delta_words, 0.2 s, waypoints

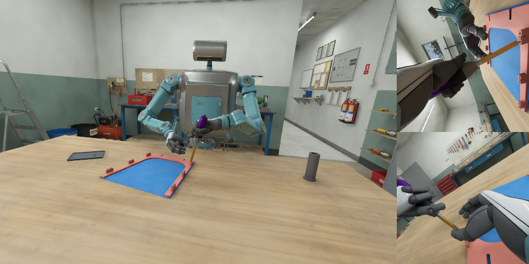R -43 265 771, 84 25 -47, -50 3 -87, 40, tips 15 19 124, 21 74 125, 4 75 126. L -14 189 692, -55 37 -75, 83 23 -50, 0, tips 65 -96 79, 21 -32 78, 5 -28 64. Base. Camera 353, 1 24 97, 100 -4 0

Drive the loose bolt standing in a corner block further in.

R left 9 up 3 away 5 tipaway 0 open 1t500500500i500500500m500500500 L right 0 tipaway 0t500500501i501499493m499495494
